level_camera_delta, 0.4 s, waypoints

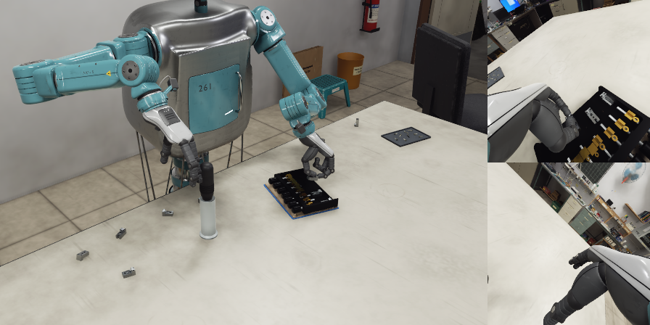R -137 555 987, 0 100 0, 67 0 -74, 96, tips 15 -12 123, 21 106 124, 4 106 125. L 210 778 1322, -19 93 -33, -95 -25 -18, 0, tips 18 -38 105, 19 -56 107, 7 -45 63. Base. Camera 823, 0 48 88, 100 0 0

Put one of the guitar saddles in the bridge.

R500500500500500500500t500500500 L495505490500477499500t500497498i501505497m500501501 B500500500
